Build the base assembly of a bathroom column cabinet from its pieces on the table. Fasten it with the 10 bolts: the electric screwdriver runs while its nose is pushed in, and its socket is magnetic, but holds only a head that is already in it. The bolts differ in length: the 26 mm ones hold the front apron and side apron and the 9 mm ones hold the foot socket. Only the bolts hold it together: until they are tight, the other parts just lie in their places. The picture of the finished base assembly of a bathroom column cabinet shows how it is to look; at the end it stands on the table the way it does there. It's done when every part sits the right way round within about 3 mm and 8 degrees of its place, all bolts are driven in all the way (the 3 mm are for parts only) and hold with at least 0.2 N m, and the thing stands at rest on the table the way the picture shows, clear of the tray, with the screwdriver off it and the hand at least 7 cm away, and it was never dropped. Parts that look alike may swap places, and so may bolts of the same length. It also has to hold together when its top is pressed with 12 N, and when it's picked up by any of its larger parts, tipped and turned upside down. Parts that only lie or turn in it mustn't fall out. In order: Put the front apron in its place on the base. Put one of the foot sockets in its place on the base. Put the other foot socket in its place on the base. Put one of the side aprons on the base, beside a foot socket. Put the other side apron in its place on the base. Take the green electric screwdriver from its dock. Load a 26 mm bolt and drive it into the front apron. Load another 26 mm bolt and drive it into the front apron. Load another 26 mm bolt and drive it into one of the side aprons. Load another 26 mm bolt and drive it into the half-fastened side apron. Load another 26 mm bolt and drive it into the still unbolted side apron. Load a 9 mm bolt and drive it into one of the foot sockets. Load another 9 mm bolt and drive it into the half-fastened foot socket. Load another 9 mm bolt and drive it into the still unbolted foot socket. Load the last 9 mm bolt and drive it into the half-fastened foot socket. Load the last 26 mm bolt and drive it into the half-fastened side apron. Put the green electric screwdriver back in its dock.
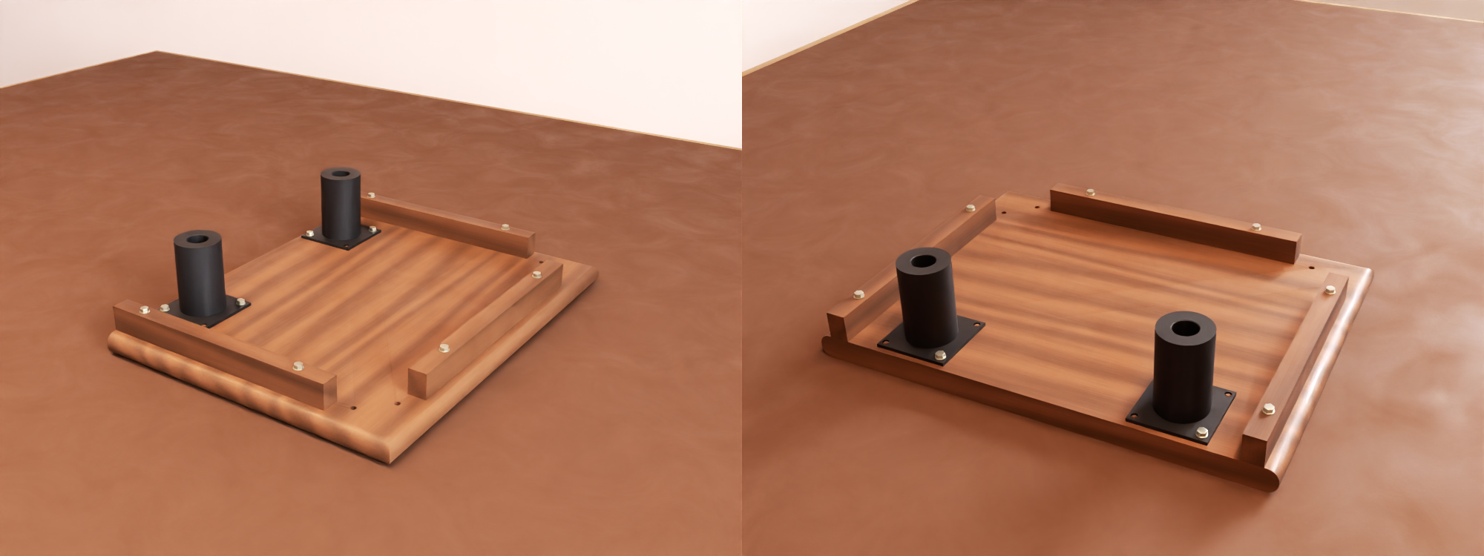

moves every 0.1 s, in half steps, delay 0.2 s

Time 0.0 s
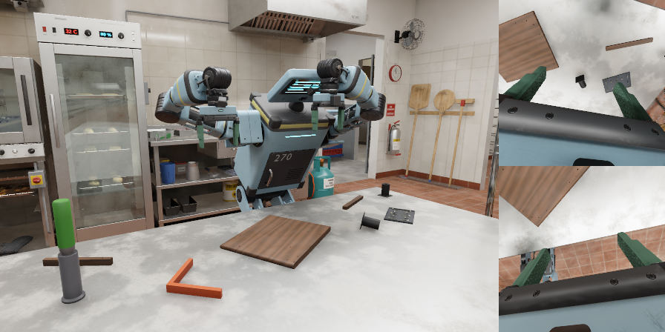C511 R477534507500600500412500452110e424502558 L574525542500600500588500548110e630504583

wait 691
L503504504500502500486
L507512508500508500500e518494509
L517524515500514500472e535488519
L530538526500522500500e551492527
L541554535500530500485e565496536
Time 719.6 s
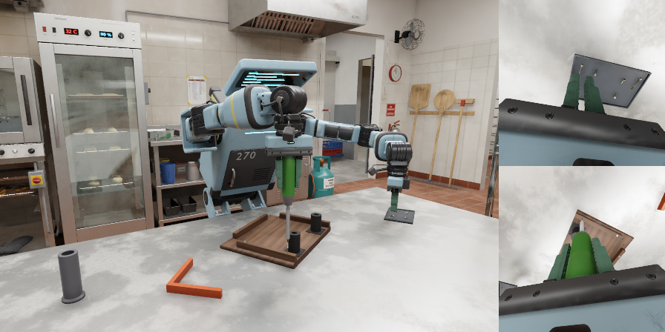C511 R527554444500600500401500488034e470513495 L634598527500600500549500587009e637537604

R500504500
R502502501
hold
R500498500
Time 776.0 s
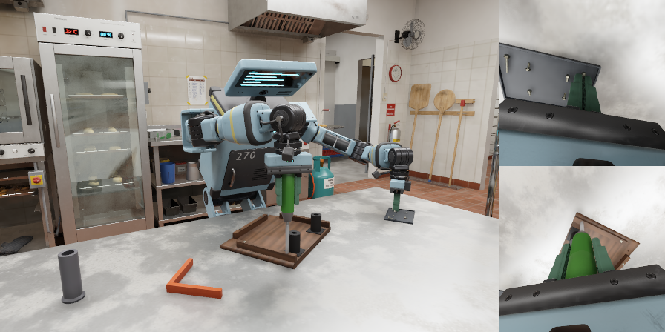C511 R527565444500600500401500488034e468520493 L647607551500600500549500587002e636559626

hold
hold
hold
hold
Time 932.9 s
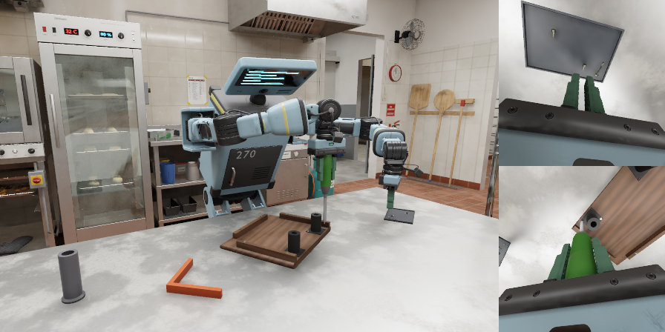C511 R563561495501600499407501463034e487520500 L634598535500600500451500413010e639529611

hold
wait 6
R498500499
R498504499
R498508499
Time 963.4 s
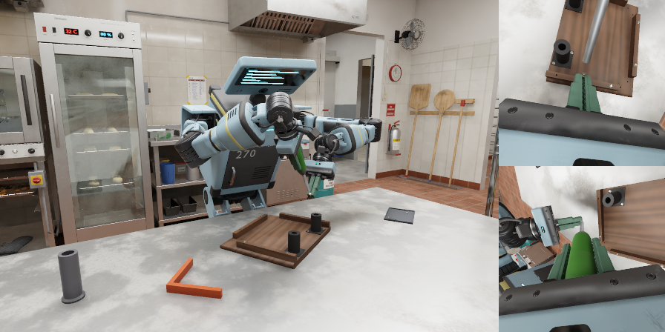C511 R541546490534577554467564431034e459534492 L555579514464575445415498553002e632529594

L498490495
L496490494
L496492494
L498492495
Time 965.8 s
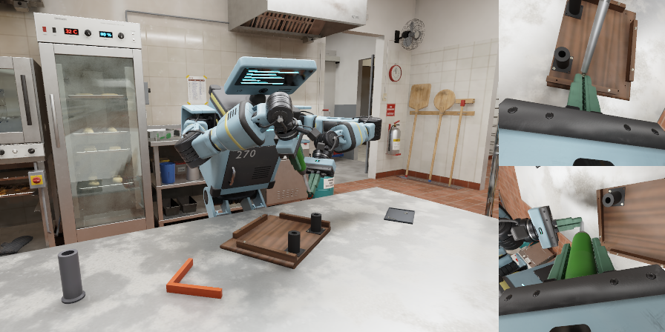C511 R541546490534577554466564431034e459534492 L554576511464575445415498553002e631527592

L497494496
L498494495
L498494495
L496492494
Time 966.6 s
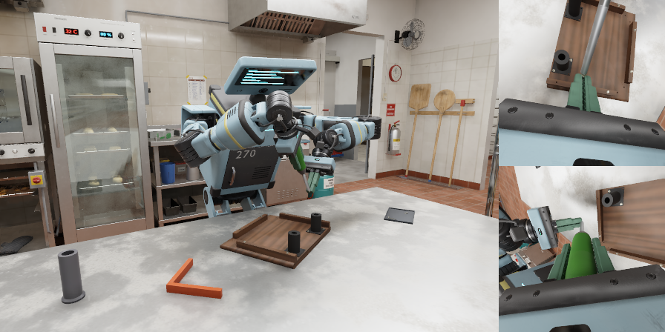C511 R541546489534577554466563430034e459534492 L553575510464576446415498553002e631526590

L495488493
L495488493497500501506
L495488493
L495488493
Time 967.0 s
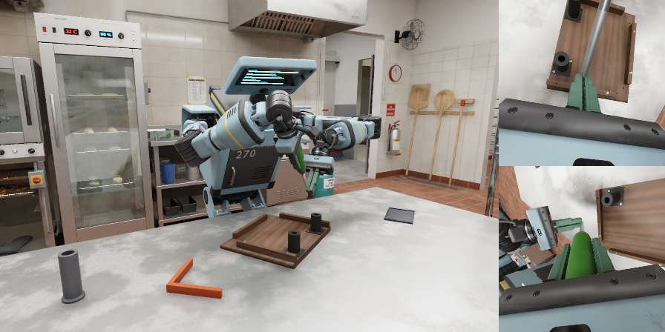C511 R540546489534577554466563430034e459533492 L552574509465576446415498553002e630526590

R500498500500500500500 L500498500500500500500
L502500501497500501506
hold
hold
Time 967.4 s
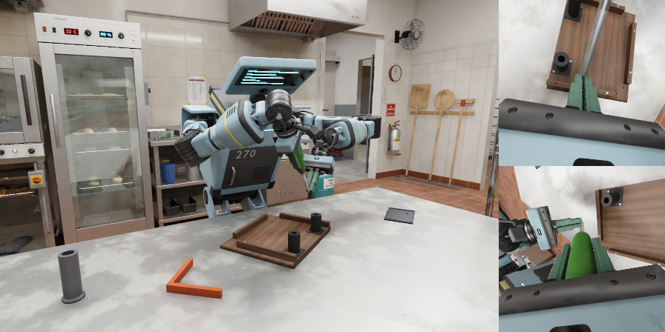C511 R540545489534577554466563430033e459533492 L552574509465577446415498553002e630525589

L498496499
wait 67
L499498497497500501514
L499498497497500501510
hold
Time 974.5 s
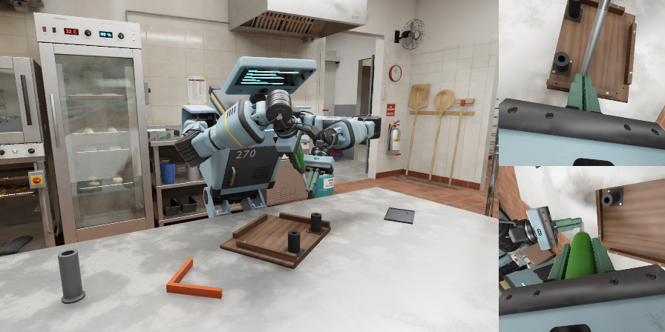C511 R540545489534577554466563430033e459533492 L552574509465576446415499553002e630526590

hold
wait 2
L501500503
L504496506
L508492511
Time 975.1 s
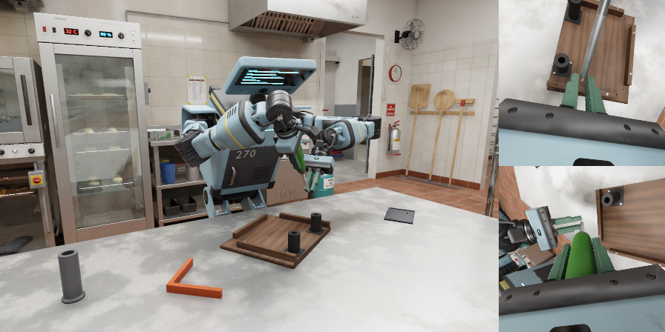C511 R540546489533577554466563430033e459533492 L552574509465576445415499553012e630526590

R498498499 L519488516502496501500
R497498496499500502500 L531486519504492500500
R495498487493504505500 L549492522507484499500
R492498471487506509500 L566500524512474497503
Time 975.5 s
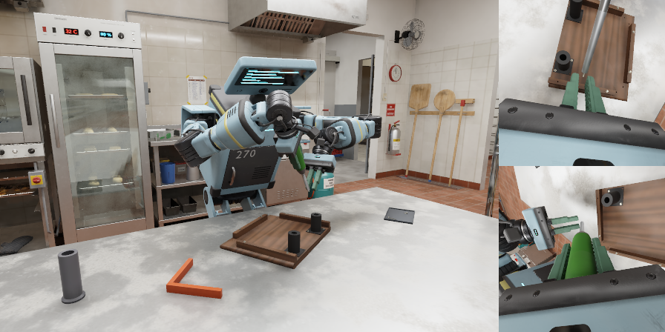C511 R540546489533577554466563430033e459533492 L554572511465576445415498552012e632525592

R481500453480510517500 L583510527517464497500
R473502436473514523500e497456496 L595518529520458496497
R468504424467518526500e495442497 L601524529522456495500e516488539
R465502416464520529500 L602524528522454495500
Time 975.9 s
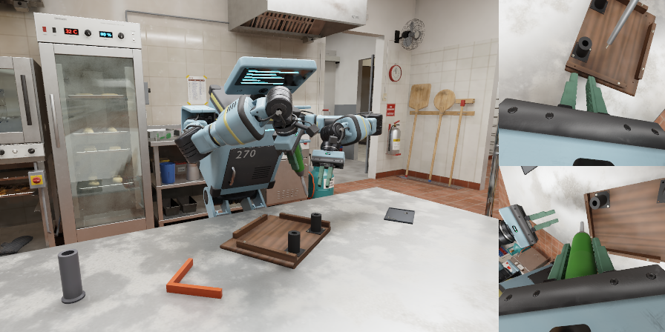C511 R538546483529584545459553426033e459529492 L568572516476581446406496535015e636523601

R465500416464518529500 L603520526522454495500
R466508423466516528500 L603526530524454496500
R473512438471514524500 L603524530522454500500
R481518453479512516500 L600522531521454502503e507496528
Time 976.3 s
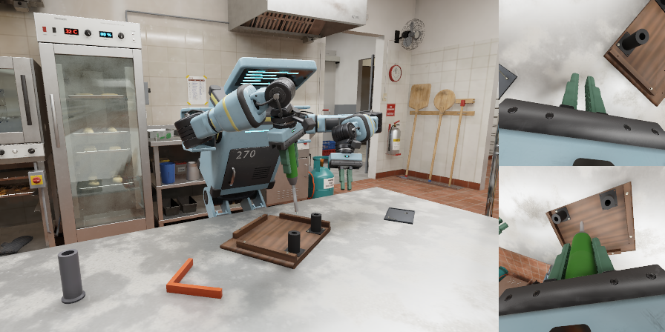C511 R531547465514597518440523423033e460519492 L591577523496590456400496501012e639522609

R489532472487506509500 L598520532520454505500
R495542487493502505500 L595520533519454507497
R498548495 L596524536520454510500
R501536498 L597518534519456511497
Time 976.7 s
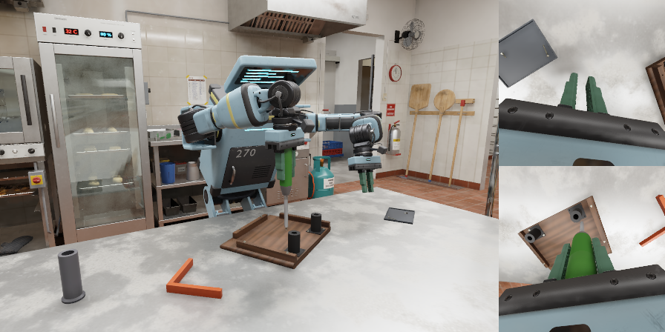C511 R526551455502600500432502427033e461516492 L613582529507596471406497466015e641521615

R499526502 L595520533519456511500
R499516502 L592522530519456511500e502502501
R499506502e498502499 L582526524515460510500
L569528523512468508500e499508493
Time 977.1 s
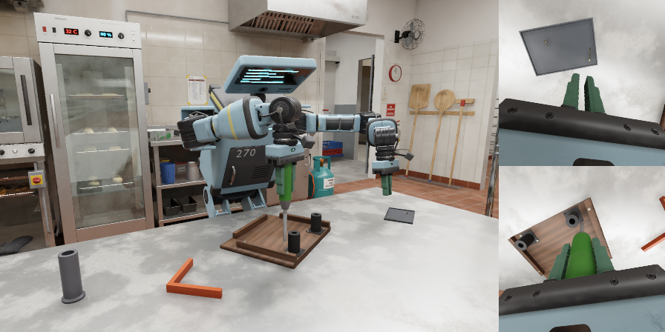C511 R526560454501600500432500427033e460521492 L634587537506599488424497436010e641524619

L548528515509478504500
R499506502 L527540513507486504500
L514526503502492501500
L505522503
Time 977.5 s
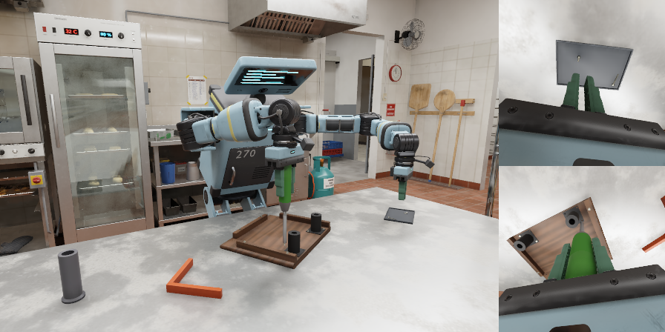C511 R526562454501600500432500427033e460522492 L649593542500600499442500419010e641525618

L500512500
hold
L500500500
hold
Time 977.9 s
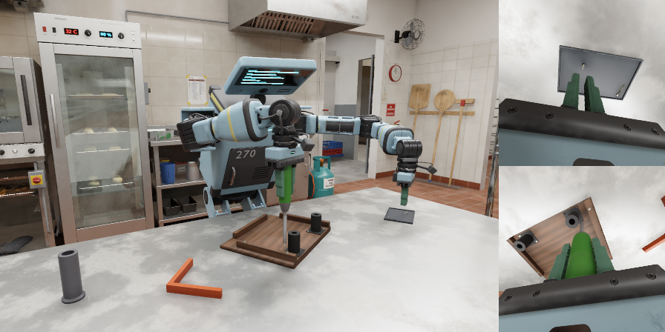C511 R526561454501600500432500427033e460522492 L651598542500600500445500417010e641527617

hold
hold
hold
hold
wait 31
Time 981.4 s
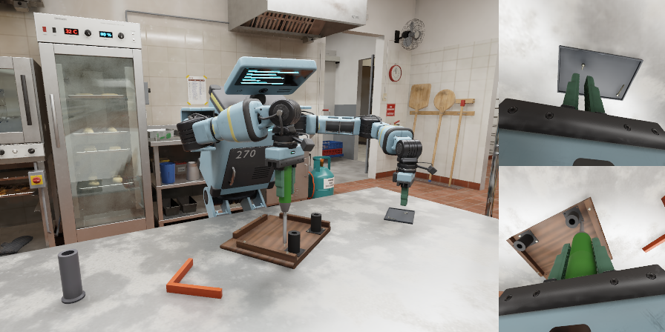C511 R526561454501600500432500427033e460522492 L651598542500600500445500417010e641527617

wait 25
R500500500
R500502500
R499504502
R499506502
R500508500
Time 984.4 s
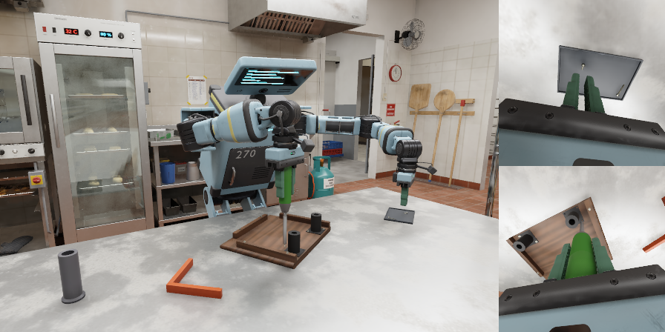C511 R526562454501600500432500427033e460522492 L651598542500600500445500417010e641527617

R501508498
R500506500
R499504502
hold
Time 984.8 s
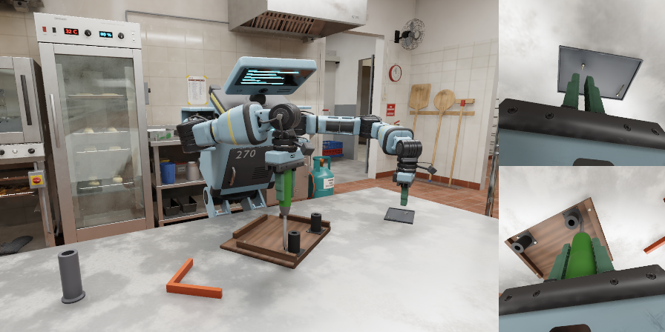C511 R526564454501600500432500427033e460523492 L651598542500600500445500417010e641527617

R500498500
hold
hold
hold
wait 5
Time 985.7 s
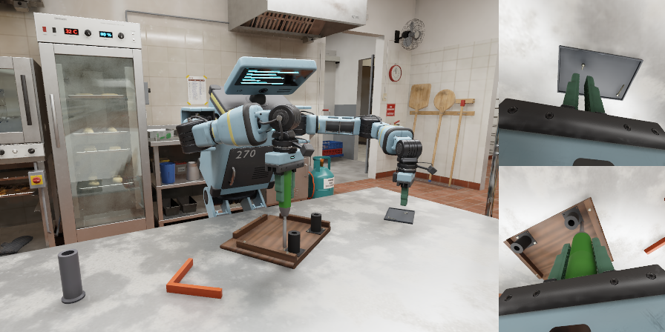C511 R526564454501600500432500427033e460524492 L651598542500600500445500417010e641527617

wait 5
R502500501
hold
R500502500
hold
R500502500
R501502498
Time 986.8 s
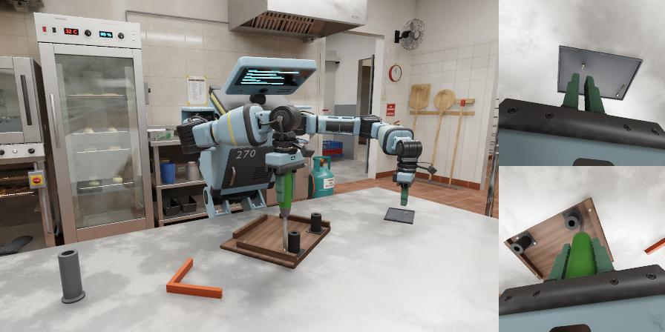C511 R526565454501600500432500427033e460524492 L651598542500600500445500417010e641527617

hold
R502500501
R501502503
R500502504
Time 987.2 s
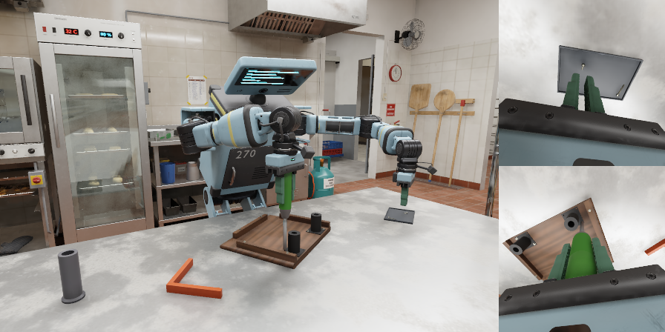C511 R526566454501600500432500427033e460524492 L651598542500600500445500417010e641527617

R498502504
R497500501
R498500499
R499502497
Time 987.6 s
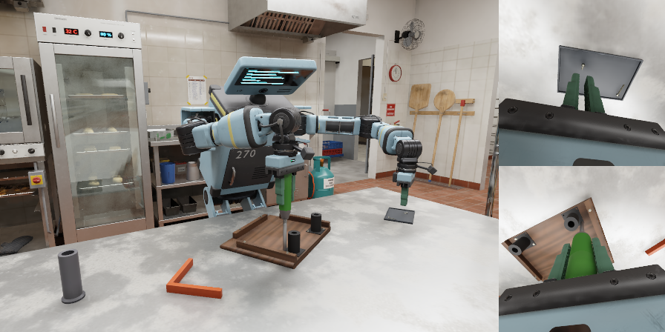C511 R526567454501600499432500427033e459525492 L651598542500600500445500417010e641527617

hold
R500502500
R502502501
hold
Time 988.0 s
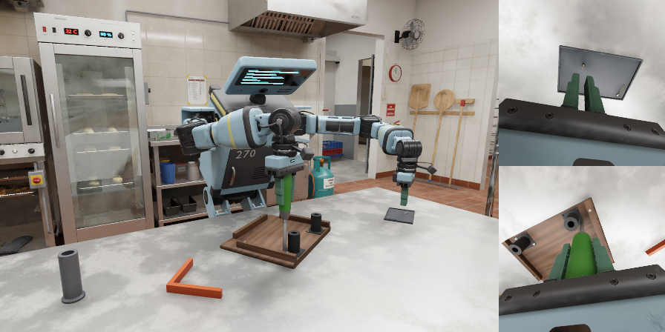C511 R526567454501600500432501427033e460525492 L651598542500600500445500417010e641527617

hold
hold
Re519562507
hold
hold
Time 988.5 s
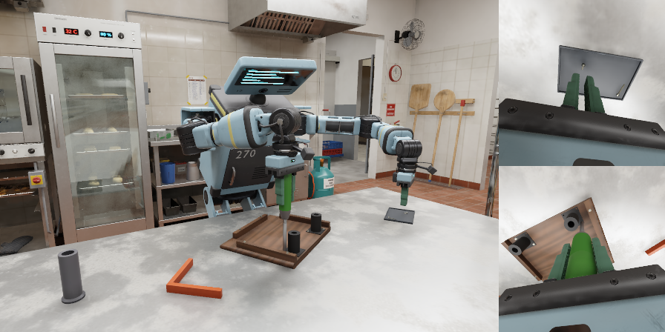C511 R526567454501600500432500427033e460525492 L651598542500600500445500417010e641527617

hold
R500504500
R500506500
R500508500
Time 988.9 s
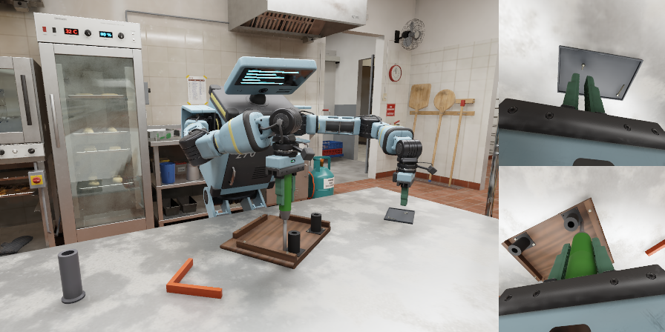C511 R526567454501600499432500427033e462533493 L651598542500600500445500417010e641527617

hold
R500506500
hold
hold
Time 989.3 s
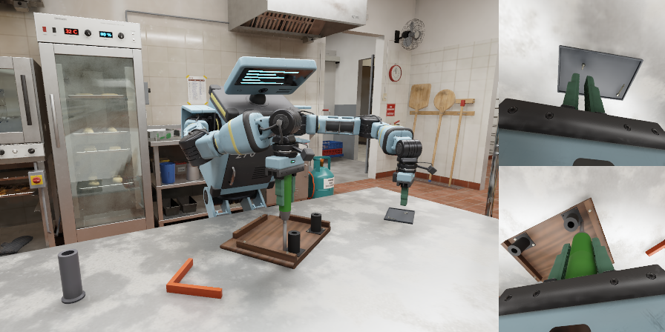C511 R526567454501600499432500427033e462533493 L651598542500600500445500417010e641527617

hold
Re505516503
R500508500
hold
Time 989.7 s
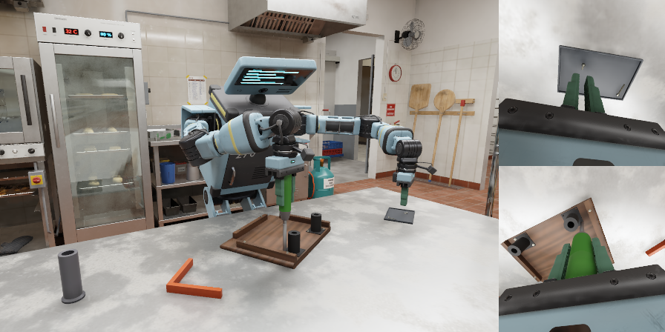C511 R526567454501600499432500427033e462533493 L650598542500600500445500417010e641527617

hold
hold
R500508500
hold
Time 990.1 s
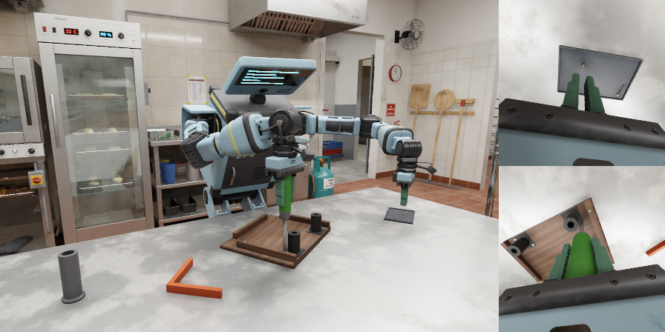C511 R526567454501600499432500427033e463535493 L650598542500600500445500417010e641527617

R500510500
hold
hold
hold
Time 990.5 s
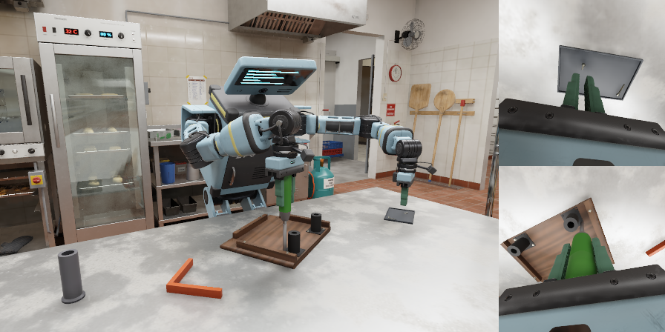C511 R526568454501600499432500427033e463535493 L650598542500600500445500417010e641527617

hold
R500510500
hold
hold
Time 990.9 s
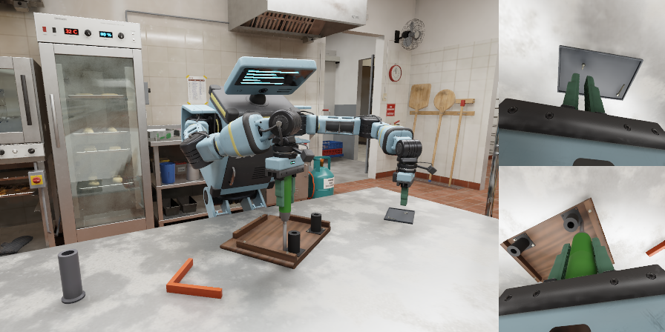C511 R526568454501600499432500427033e463535493 L651598542500600500445500417010e641527617

hold
hold
hold
R500510500
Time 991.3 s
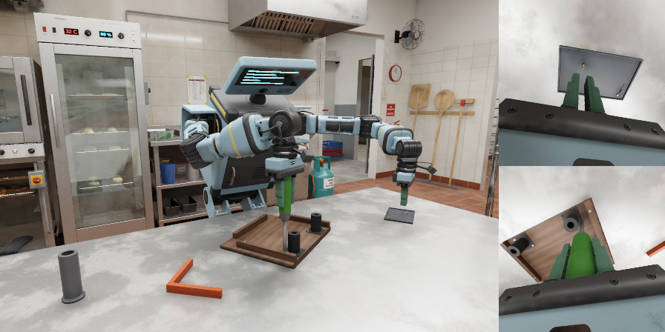C511 R526568454501600499432500427033e463535493 L650598542500600500445500417010e641527617

hold
hold
hold
hold
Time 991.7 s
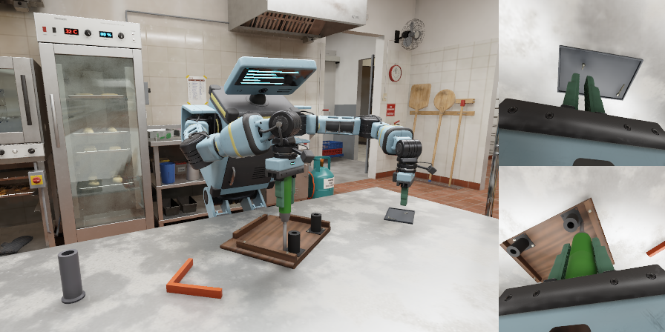C511 R526568454501600499432500427033e463535493 L650598542500600500445500417010e641527617

hold
R500510500
hold
hold
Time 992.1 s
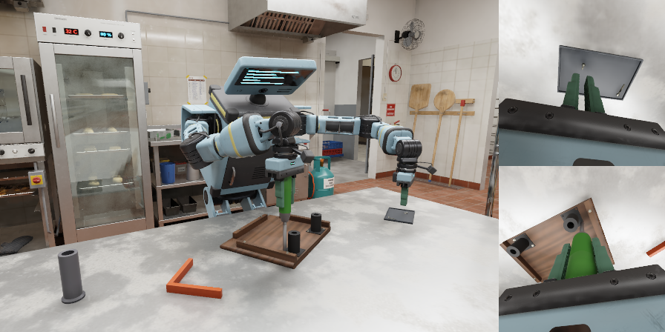C511 R526568454501600499432500427033e463535493 L650598542500600500445500417010e641527617

hold
hold
hold
hold
